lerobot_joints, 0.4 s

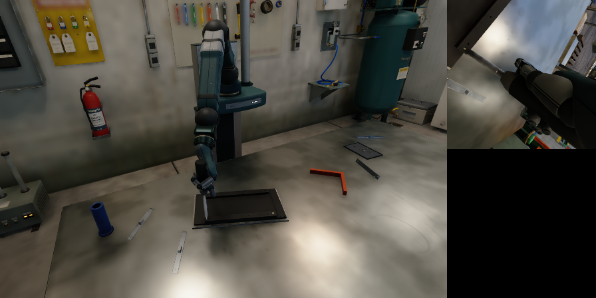R joints 33 49 89 -10 -90, 648 -419 171, 21 -85 -49, 83 42 -38, 0, tips 67 96 77, 21 34 74, 5 34 71. Torso joints 645. Base. Camera 1212 -543 600, -81 35 -47, 42 91 -5
{"j1.pos": 32.8, "j2.pos": 48.7, "j3.pos": 89.0, "j4.pos": -9.8, "j5.pos": -90.4, "grip.pos": 0, "thumb_x.pos": 67.2, "thumb_y.pos": 95.8, "thumb_z.pos": 77.0, "index_x.pos": 21.3, "index_y.pos": 34.0, "index_z.pos": 74.1, "middle_x.pos": 4.7, "middle_y.pos": 33.7, "middle_z.pos": 70.9, "t1.pos": 645.4, "forward.pos": 0.0, "left.pos": 0.0, "turn_left.pos": 0.0}

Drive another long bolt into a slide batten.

{"j1.pos": 32.7, "j2.pos": 48.9, "j3.pos": 88.9, "j4.pos": -9.7, "j5.pos": -90.3, "grip.pos": 0, "thumb_x.pos": 64.1, "thumb_y.pos": 95.9, "thumb_z.pos": 79.4, "index_x.pos": 21.6, "index_y.pos": 35.5, "index_z.pos": 66.3, "middle_x.pos": 4.9, "middle_y.pos": 36.8, "middle_z.pos": 61.2, "t1.pos": 645.5, "forward.pos": 0.0, "left.pos": 0.0, "turn_left.pos": 0.0}
